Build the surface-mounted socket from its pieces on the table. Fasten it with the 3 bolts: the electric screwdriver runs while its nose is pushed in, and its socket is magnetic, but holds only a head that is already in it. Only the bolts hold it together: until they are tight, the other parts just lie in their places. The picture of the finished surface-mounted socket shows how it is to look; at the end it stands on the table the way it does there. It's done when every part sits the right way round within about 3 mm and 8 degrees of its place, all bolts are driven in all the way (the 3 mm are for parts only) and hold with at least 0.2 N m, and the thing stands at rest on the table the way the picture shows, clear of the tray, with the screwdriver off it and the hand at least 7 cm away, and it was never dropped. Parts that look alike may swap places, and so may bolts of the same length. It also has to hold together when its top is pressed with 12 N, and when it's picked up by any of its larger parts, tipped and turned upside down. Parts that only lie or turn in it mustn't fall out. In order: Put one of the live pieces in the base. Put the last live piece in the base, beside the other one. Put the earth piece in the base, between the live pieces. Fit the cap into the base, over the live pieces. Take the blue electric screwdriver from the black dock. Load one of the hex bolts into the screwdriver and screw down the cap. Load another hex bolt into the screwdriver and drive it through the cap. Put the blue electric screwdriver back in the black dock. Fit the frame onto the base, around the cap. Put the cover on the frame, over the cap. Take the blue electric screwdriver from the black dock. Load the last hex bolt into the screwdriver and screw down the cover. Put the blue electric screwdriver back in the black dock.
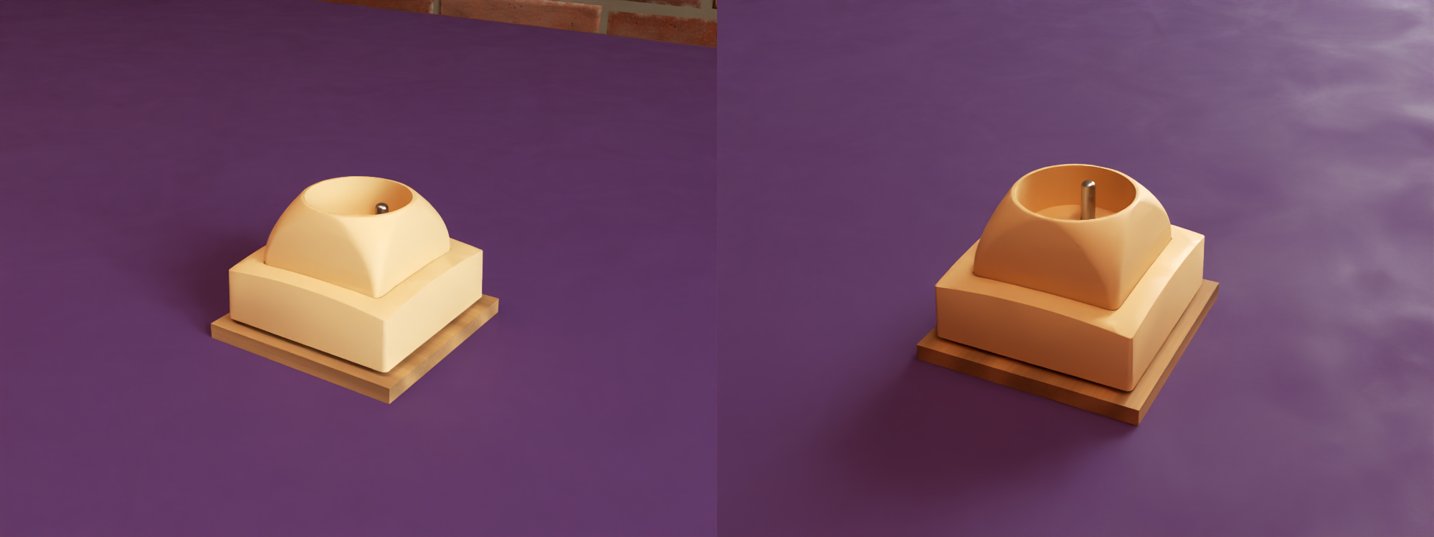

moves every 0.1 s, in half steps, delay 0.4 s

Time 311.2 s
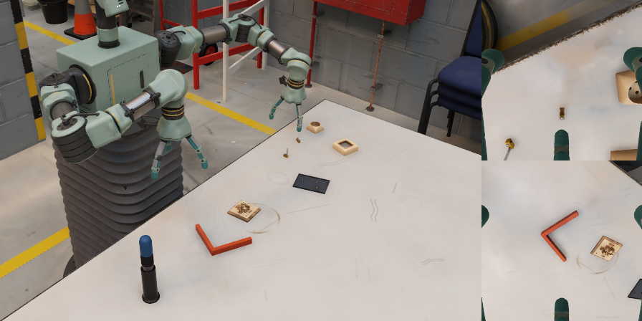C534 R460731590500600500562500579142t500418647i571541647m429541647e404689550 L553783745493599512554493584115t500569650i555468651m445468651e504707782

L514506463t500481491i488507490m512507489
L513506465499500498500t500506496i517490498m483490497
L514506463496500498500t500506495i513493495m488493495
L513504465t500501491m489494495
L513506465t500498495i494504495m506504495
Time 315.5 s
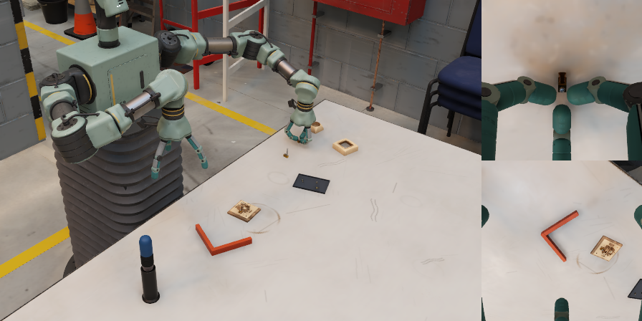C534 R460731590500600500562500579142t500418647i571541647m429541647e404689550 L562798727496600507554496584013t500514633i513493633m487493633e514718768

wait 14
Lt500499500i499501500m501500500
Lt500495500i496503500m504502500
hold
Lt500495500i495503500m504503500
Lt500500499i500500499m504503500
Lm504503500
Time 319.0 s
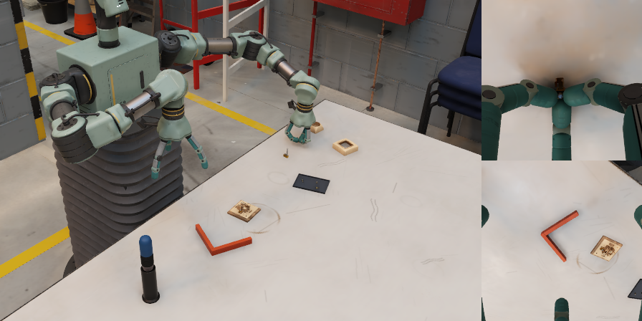C534 R460731590500600500562500579142t500418647i571541647m429541647e404689550 L562799727496600507553496584002t500511633i509492633m496497630e514718768

Li493510492
hold
Li493511492
Lm504501498
hold
Lt500492494m503501498
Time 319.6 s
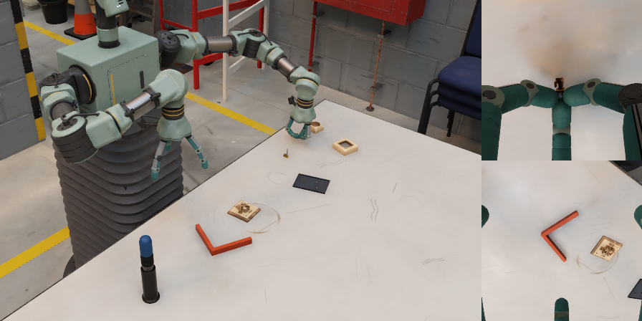C534 R460731590500600500562500579142t500418647i571541647m429541647e404689550 L562795727496600507553496584002t500511633i508492633m496498630e513717769

hold
hold
hold
Li493512492
hold
hold
Lm503501499
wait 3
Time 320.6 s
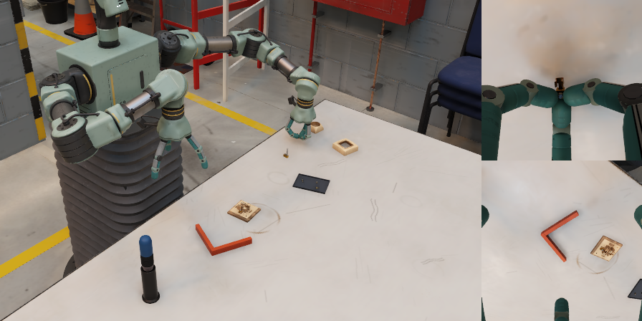C534 R460731590500600500562500579142t500418647i571541647m429541647e404689550 L562795727496600507553496584002t500511633i509492633m496498631e513717769

hold
Lm502500499
hold
hold
hold
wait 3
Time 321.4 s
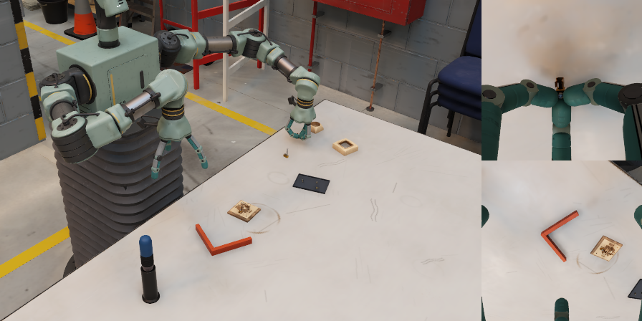C534 R460731590500600500562500579142t500418647i571541647m429541647e404689550 L562795727496600507553496584002t500511633i509492633m496497631e513717769

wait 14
Lt500491493
hold
hold
Lm502499500
hold
Lt500492494i494512493m504503496
Lm503502496
hold
hold
hold
Lm503501498
Li494512492
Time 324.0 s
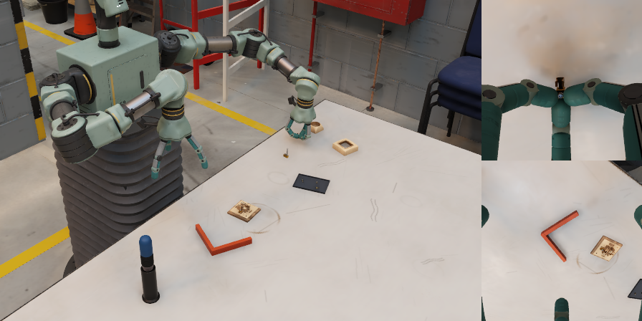C534 R460731590500600500562500579142t500418647i571541647m429541647e404689550 L562795727496600507553496584002t500511633i509493633m496497631e513717769

hold
hold
hold
Lt500491493
hold
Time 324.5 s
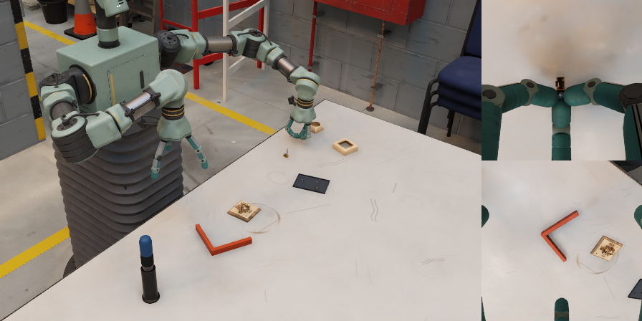C534 R460731590500600500562500579142t500418647i571541647m429541647e404689550 L562795727496600507553496584002t500511633i509493633m497497630e513717769

hold
hold
Lm502501499
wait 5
L497494500
L496482495
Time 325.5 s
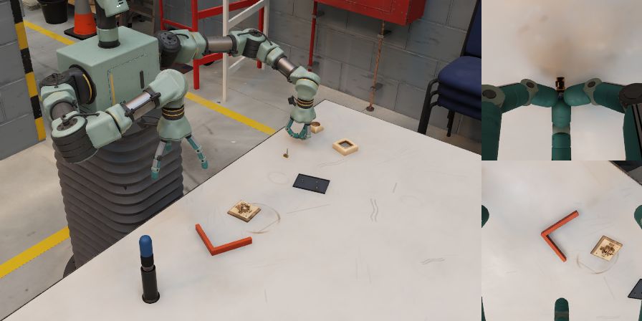C534 R460731590500600500562500579142t500418647i571541647m429541647e404689550 L562795727496600507553496584002t500511633i509493633m497497631e513717769

L494468489
L488450479500508500500
L481440466498518501500
L473442453497538502500m502500499
L467454442495556504500
L464472434494574505500
L463484430491586505500
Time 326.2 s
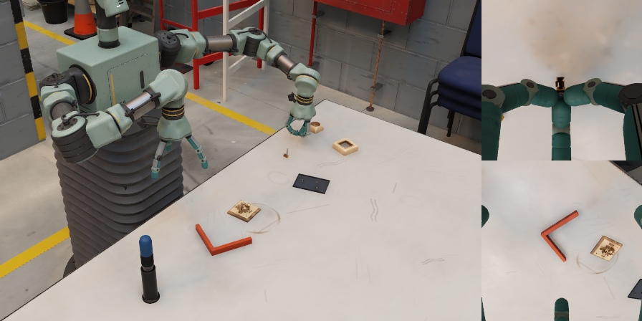C534 R460731590500600500562500579142t500418647i571541647m429541647e404689550 L561789725496600507556496583002t500511633i509493633m497497631e513716769

L460494427489594506500e518498471
L460496427489596506500
L460498427490596503500i493512492
L460496427488596501500i494511494m504503496
L460496427488596501500i494512492m503501497
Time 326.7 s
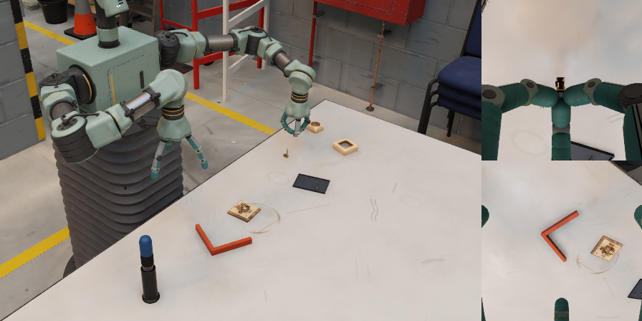C534 R460731590500600500562500579142t500418647i571541647m429541647e404689550 L554782712496600504589501546002t500511633i509493633m497497631e515713766

L460496427488596501500
L460496427487596500500
L459498425489596499500i494511493m504503496
L461498424488596497500
L461498424488594497500
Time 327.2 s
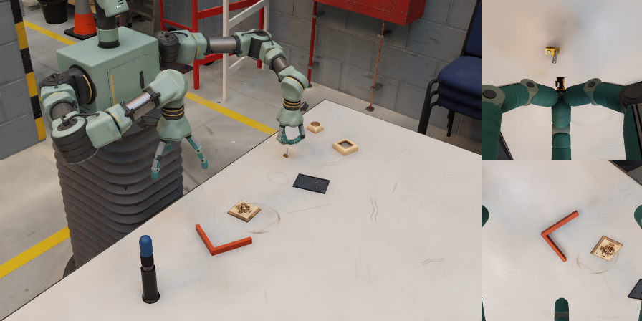C534 R460731590500600500562500579142t500418647i571541647m429541647e404689550 L546782695495600499596505474002t500511633i509493634m497497630e519714760

L462498426486594496500m503501498
L461496424486596496500
L459496425487596493500
L460496427487596493500m504503496
L462496428485594491500
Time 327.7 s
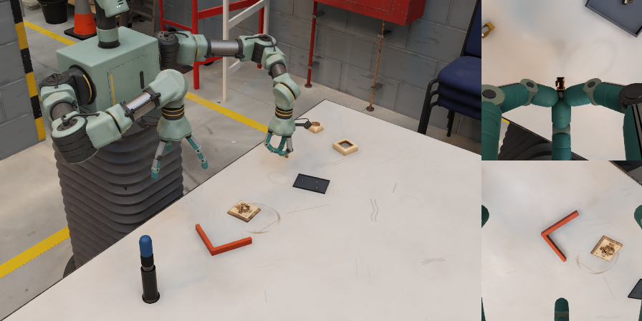C534 R460731590500600500562500579142t500418647i571541647m429541647e404689550 L538782678494600494554499416002t500511633i509493634m497498630e523714751

L463496427485594491500
L460498427487594490500m503501498
L462498426487596490500
L460498427486596488500
L460496427484594487500m504503496
